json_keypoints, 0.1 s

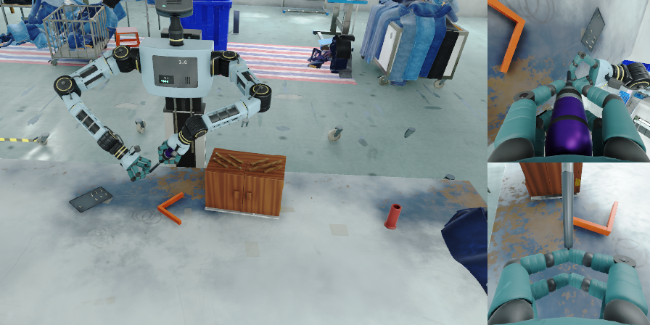R 433 -85 835, 20 74 -64, 96 -26 0, 0, tips 19 -4 109, 19 5 109, -19 5 108, -19 -6 109. L 452 -2 952, -18 -61 -77, -10 -76 64, 9, tips 18 13 130, 19 -13 130, -19 -6 129, -19 6 130. Base. Camera 1777 289 1832, -83 2 -56, -1 100 5
{"right": {"points": [408.3, -174.4, 911.5, 422.9, -82.6, 835.0, 442.2, -87.8, 835.0], "thumb": [18.6, -4.5, 108.6], "index": [18.6, 4.5, 108.6], "middle": [-18.6, 5.0, 108.5], "ring": [-18.6, -5.5, 108.6]}, "left": {"points": [473.6, 71.6, 1043.8, 450.9, -13.3, 960.8, 453.9, 8.9, 942.3], "thumb": [18.3, 12.7, 129.5], "index": [18.6, -12.6, 130.0], "middle": [-18.6, -6.2, 129.4], "ring": [-18.6, 6.0, 129.8]}, "base": [0.0, 0.0, 0.000]}

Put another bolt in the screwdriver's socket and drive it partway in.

{"right": {"points": [408.4, -174.3, 912.3, 423.0, -82.4, 835.8, 442.3, -87.6, 835.8], "thumb": [18.6, 1.1, 104.1], "index": [18.6, -5.0, 100.1], "middle": [-18.6, -4.5, 100.5], "ring": [-18.6, 4.5, 100.5]}, "left": {"points": [472.9, 70.9, 1043.4, 451.7, -10.5, 957.2, 452.0, 5.1, 944.7], "thumb": [16.0, -13.2, 113.5], "index": [24.6, 28.4, 94.5], "middle": [-10.6, 16.8, 114.4], "ring": [-10.6, -21.0, 110.8]}}
